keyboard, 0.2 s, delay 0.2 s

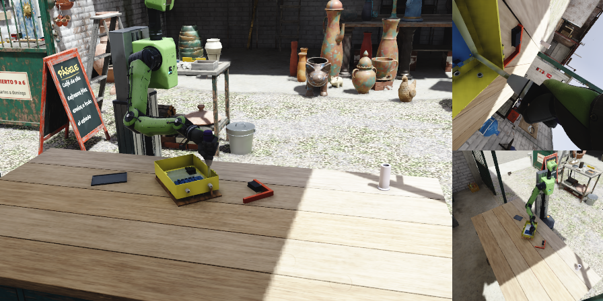R -88 646 1606, 1 13 -99, 99 13 3, 0, tips 36 63 103, 20 35 72, 6 34 71, -9 30 66. Base. Camera 1590, -1 37 93, 100 3 0

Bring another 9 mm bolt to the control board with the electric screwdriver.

> r1 w1
